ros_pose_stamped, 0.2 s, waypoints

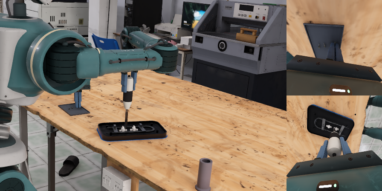R 458 -19 190, 1 2 -100, -99 -11 -1, 37. L 462 346 17, -6 -16 -98, 95 -32 0, 2. Base. Camera -485 -1133 592, 65 71 -28, 75 -66 6
right_pose: {position: {x: 0.4576, y: -0.0185, z: 0.1897}, orientation: {x: -0.744, y: 0.668, z: 0.002, w: 0.008}}
right_gripper: {position: 0.0370}
left_pose: {position: {x: 0.4617, y: 0.3463, z: 0.0166}, orientation: {x: 0.811, y: 0.579, z: -0.072, w: 0.050}}
left_gripper: {position: 0.0019}
base: {forward: 0.0000, left: 0.0000, turn_left: 0.000}

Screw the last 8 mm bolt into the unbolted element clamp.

right_pose: {position: {x: 0.4602, y: -0.0194, z: 0.1897}, orientation: {x: -0.744, y: 0.668, z: 0.001, w: 0.006}}
right_gripper: {position: 0.0001}
left_pose: {position: {x: 0.4616, y: 0.3462, z: 0.0166}, orientation: {x: 0.810, y: 0.579, z: -0.072, w: 0.051}}
left_gripper: {position: 0.0026}
base: {forward: 0.0000, left: -0.0002, turn_left: 0.000}
